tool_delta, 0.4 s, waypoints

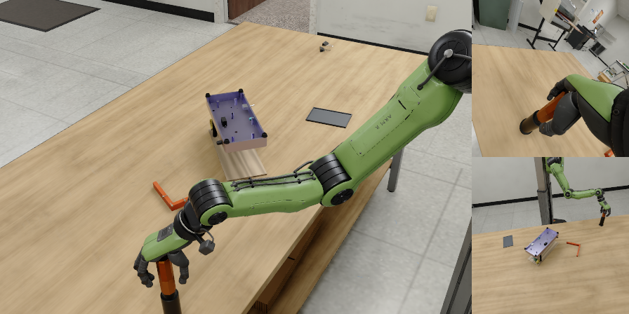R -174 787 677, 0 100 0, -100 0 3, 52, tips 15 13 124, 23 80 125, 6 80 125, -10 40 66. Base. Camera 937, -2 58 81, 100 4 0

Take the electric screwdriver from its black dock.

R500498508500500500501t500500500i500500500m500500500r500500500 B500500500
